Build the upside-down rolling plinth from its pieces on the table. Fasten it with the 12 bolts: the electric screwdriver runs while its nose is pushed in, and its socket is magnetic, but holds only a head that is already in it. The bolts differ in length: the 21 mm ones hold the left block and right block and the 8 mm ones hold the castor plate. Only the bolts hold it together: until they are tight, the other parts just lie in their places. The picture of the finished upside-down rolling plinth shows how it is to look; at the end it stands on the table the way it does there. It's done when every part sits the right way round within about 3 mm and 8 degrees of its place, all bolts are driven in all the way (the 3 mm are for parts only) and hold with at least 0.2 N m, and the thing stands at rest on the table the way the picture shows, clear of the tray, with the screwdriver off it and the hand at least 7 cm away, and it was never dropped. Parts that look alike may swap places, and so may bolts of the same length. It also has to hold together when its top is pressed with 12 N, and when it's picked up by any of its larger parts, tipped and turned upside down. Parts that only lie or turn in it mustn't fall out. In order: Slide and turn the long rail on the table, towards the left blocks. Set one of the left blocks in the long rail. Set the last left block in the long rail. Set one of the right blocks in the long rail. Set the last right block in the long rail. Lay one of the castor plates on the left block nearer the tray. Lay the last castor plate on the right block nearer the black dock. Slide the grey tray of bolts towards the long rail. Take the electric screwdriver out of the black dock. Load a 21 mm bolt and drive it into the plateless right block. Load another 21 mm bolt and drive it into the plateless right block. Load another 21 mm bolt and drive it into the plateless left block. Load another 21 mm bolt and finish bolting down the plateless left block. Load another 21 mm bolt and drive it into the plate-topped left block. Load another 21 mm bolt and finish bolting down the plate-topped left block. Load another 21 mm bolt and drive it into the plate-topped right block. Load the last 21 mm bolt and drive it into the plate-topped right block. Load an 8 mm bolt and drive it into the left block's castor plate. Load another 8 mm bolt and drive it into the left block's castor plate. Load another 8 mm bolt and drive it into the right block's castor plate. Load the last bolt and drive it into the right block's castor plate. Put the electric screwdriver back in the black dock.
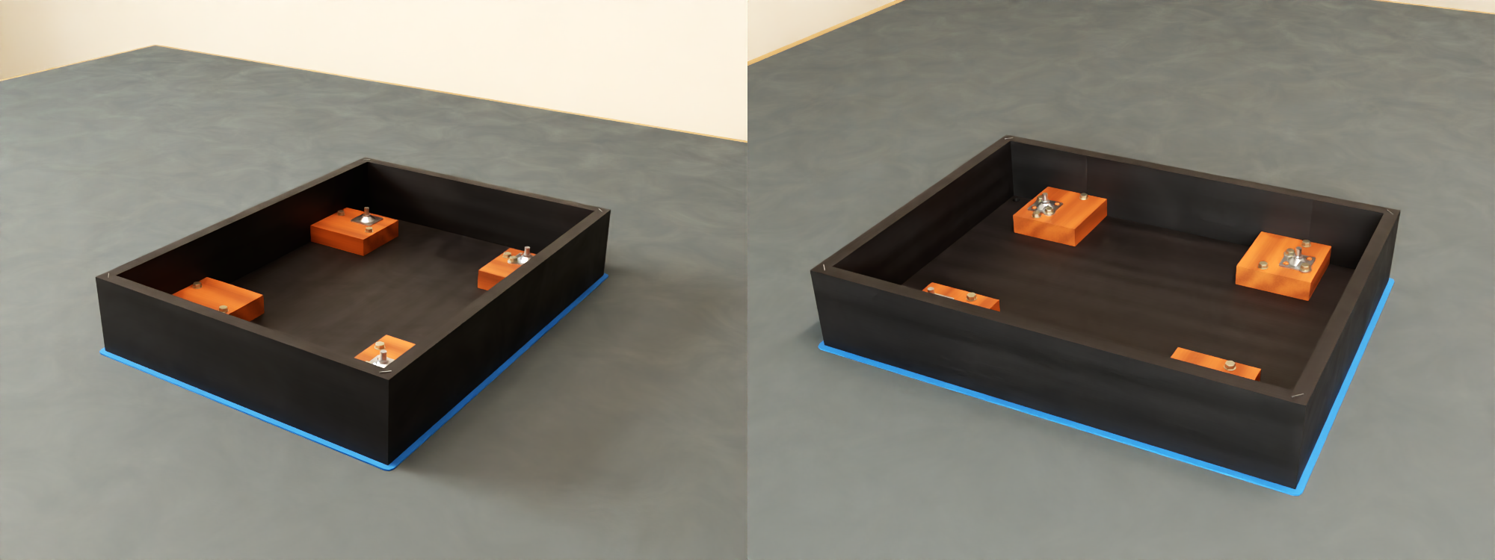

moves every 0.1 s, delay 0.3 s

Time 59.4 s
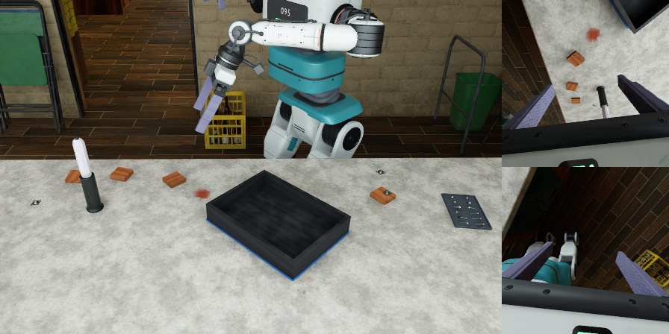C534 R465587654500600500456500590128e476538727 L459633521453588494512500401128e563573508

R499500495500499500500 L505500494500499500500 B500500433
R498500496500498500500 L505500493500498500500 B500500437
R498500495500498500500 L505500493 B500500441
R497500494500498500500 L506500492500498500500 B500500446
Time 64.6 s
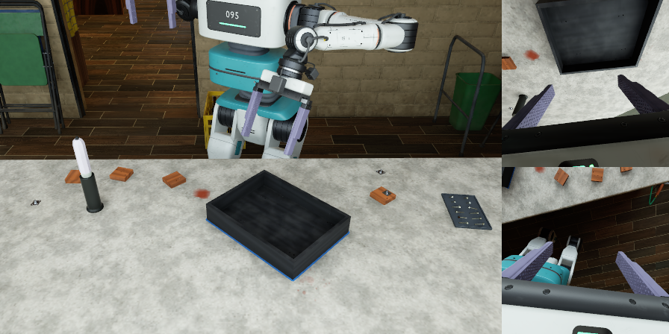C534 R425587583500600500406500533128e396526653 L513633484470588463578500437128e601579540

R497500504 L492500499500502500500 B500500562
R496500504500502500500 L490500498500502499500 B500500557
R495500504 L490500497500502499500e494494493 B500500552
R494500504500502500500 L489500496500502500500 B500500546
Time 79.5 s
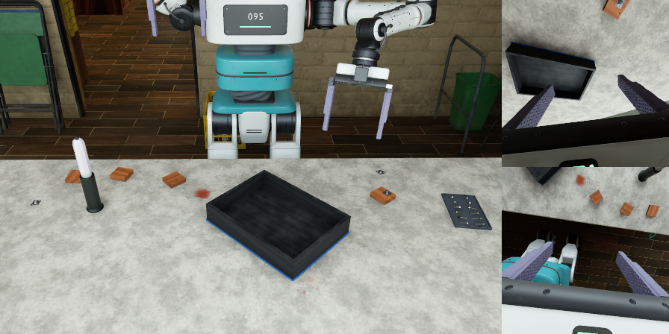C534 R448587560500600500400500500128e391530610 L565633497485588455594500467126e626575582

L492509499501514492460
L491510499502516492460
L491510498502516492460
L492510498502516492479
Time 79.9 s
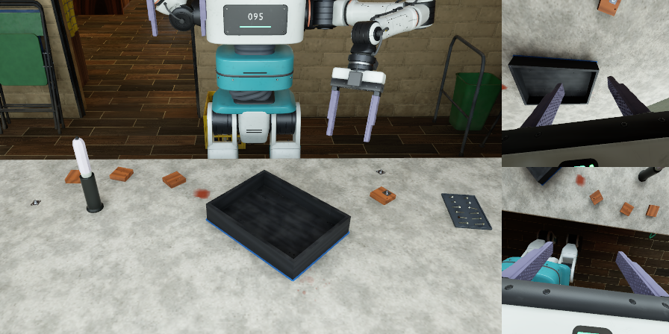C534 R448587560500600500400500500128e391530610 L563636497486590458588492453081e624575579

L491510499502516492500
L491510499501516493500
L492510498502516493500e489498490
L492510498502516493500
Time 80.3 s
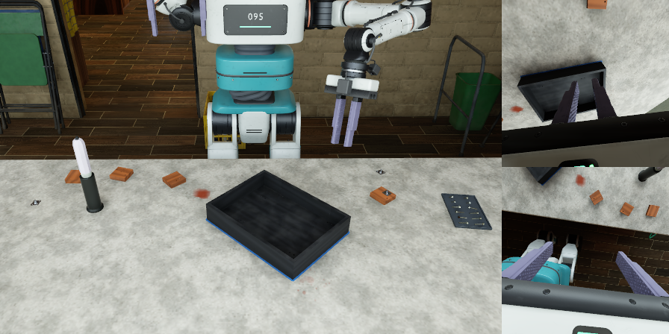C534 R448587560500600500400500500128e391530610 L558641496488593465569483430027e618576572

L491509498502516494500
L491509499502516494500
L491510499502517494500
L491510498503517494500
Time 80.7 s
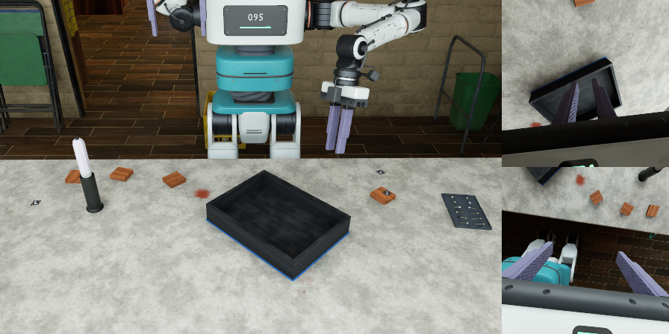C534 R448587560500600500400500500128e391531610 L555645495489595470550479416027e614575568

L491509498503516495500
L491509499502516495500
L491510499502517495500e487500491
L492510499503517495500
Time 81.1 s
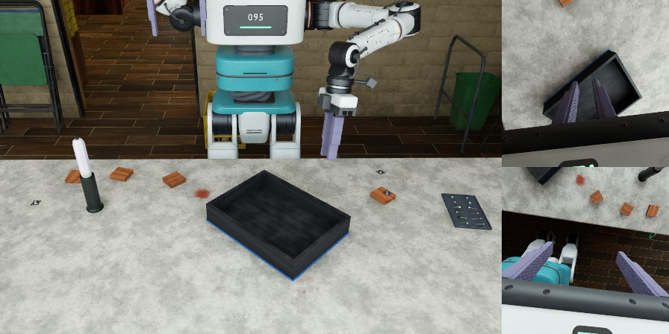C534 R448587560500600500400500500128e391531610 L551650494491597478522480404027e607577562

L492510498503517496500
L491510499503517496500
L491509499503517496500
L491509498503517496500
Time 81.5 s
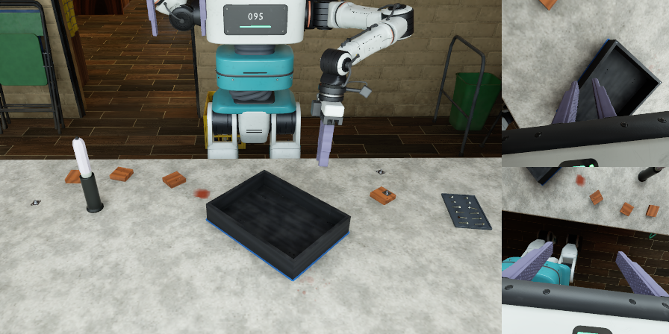C534 R448587560500600500400500500128e391530610 L547654493493598483498483401027e603578559

L492510498503517497500
L492510498503517497500
L492510499503517497500
L491510499503517498500
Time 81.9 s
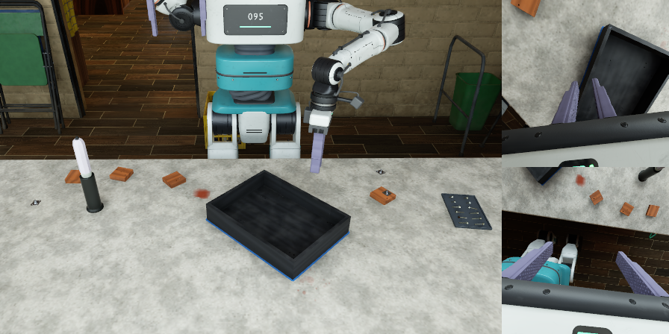C534 R448587560500600500400500500128e391530610 L543658493496599490471489405027e596580555

L491509498503517498500e483504494
L492510499503516498500
L493513499503514499500
L495517499502511499500
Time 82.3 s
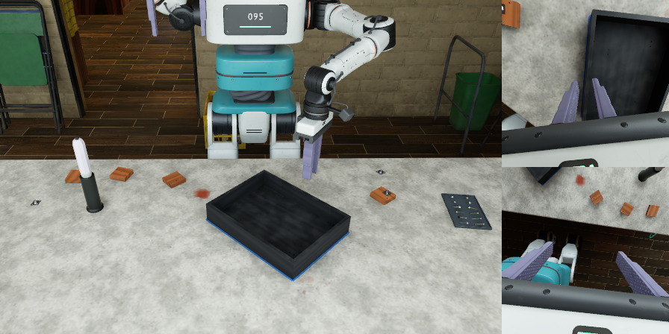C534 R448587560500600500400500500128e391530610 L540662492497600496446495416027e589584552

L497517499
L499514499500501500500
L500508499
hold
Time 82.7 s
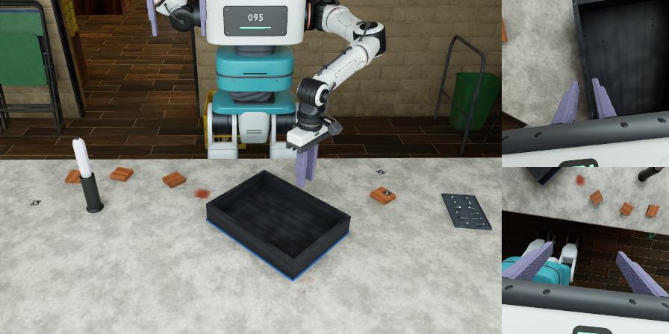C534 R448587560500600500400500500128e391531610 L537669491499600501431500428027e582587550

hold
hold
hold
hold
hold
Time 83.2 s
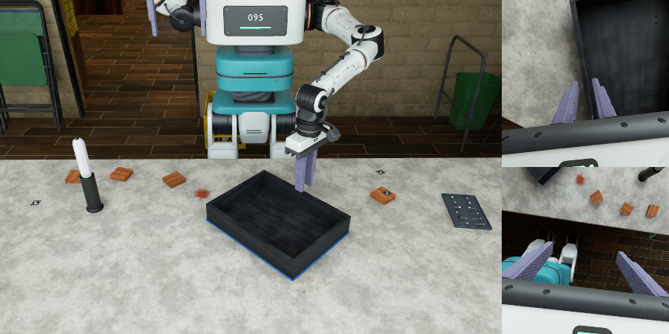C534 R448587560500600500400500500128e391531610 L537672491499600501431500428027e581590549

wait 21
L500504500
L500512500
L500517500
L500519500
L500519500e495507500
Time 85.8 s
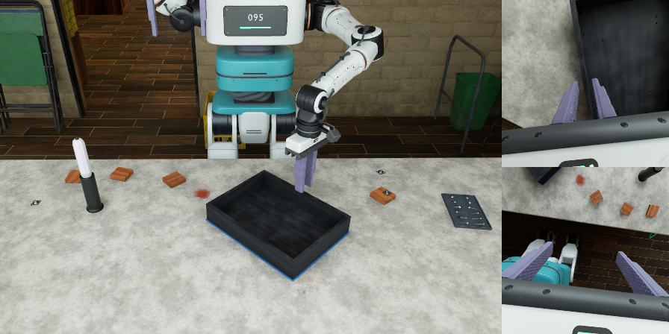C534 R448587560500600500400500500128e391531610 L537673491499600501431500428027e581590549

Re499498500 L500519500
L501517500
L501514500
L500507499
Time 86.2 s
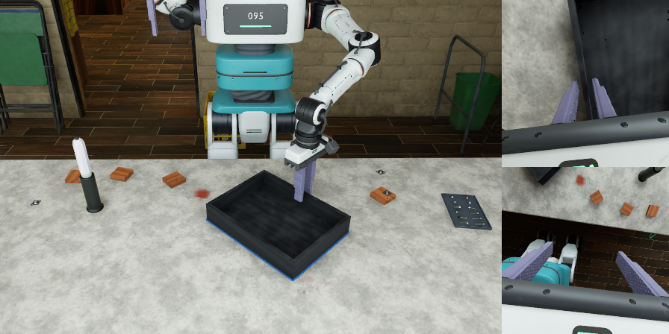C534 R448587560500600500400500500128e391530610 L536681491499600501431500428027e580594549

L499505500
L499503500
hold
hold
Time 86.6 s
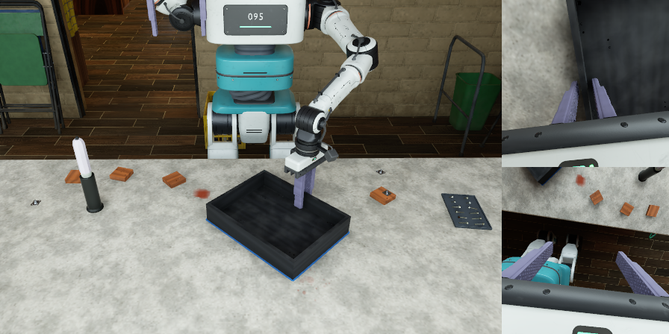C534 R448587560500600500400500500128e391530610 L537687491499600501431500428027e578598549

L500500500500500500472
hold
hold
hold
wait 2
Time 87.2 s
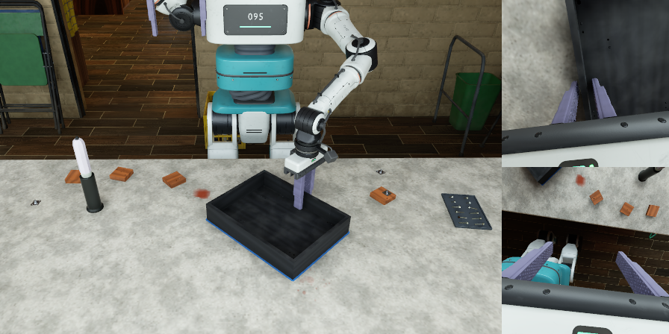C534 R448587560500600500400500500128e391530610 L537687491499600501431500428027e578598549

hold
hold
hold
hold
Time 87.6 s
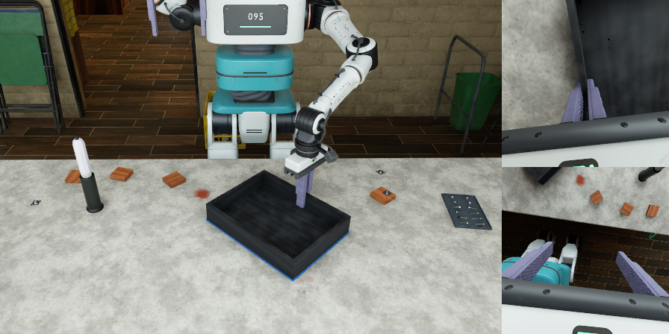C534 R448587560500600500400500500128e391530610 L537687491499600501431500428009e579598550

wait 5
L499499500
L499497500
L499495499
L499493500
L498490501500499500500
L497490504500498500500
L494491506498497501500e507491500
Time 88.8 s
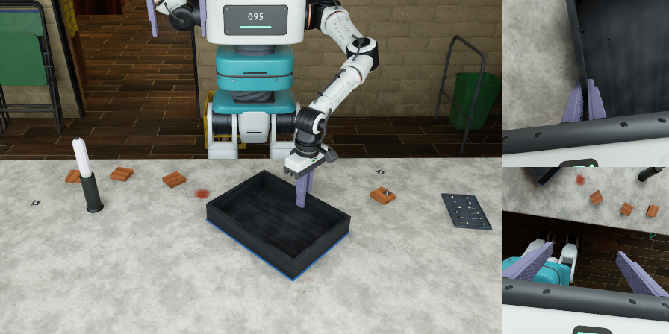C534 R448587560500600500400500500128e391530610 L537687491499600501431500428009e579598550

L494493509498495502500
L491495512498494503500
L489498516498493503500
L487498519498492503500
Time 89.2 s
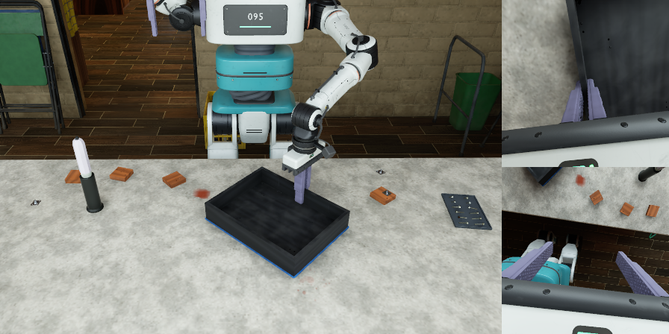C534 R448587560500600500400500500128e391530610 L536684493501600502433502426009e578596549

L485497521498491502500e505494501
Re500501500 L484497523499489502500
L482499525499489502500e502496499
Re502505501 L483500526499489502500
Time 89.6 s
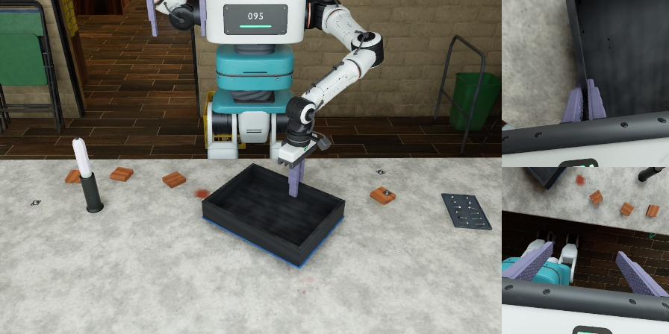C534 R448587560500600500400500500128e391530610 L531684501499600501442500418009e582594550

L479495523498488502500
L481498525499488501500e494497498
Re500499500 L480497523499488502500
L480499522498488502500e492498498
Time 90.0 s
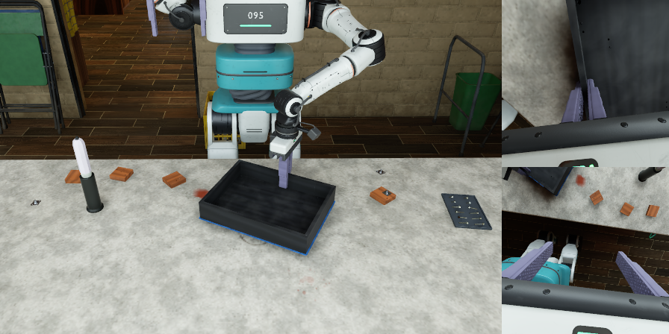C534 R448587560500600500400500500128e391530609 L524684511499600501458500409009e583592550

Re501504500 L482499521498489501500
L482496518498490501500e490497497
L485498519499490501500
L485495514498491501500
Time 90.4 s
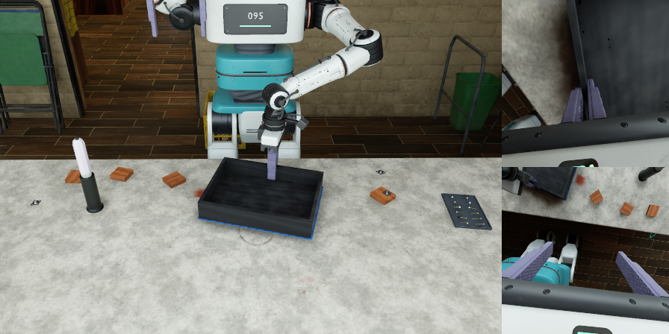C534 R448587560500600500400500500128e391529609 L515684523499600501478501403009e580592549

L488498513497493501500
L490499509497495500500
L492500507498496500500
L495501504498497500500
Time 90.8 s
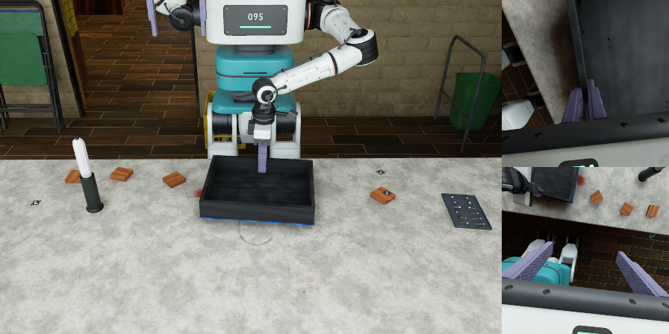C534 R448587560500600500400500500128e391531609 L508684531498600501494501400009e576592548

L497501502497498500500
L498502501497499500500
L499502500
L500502499
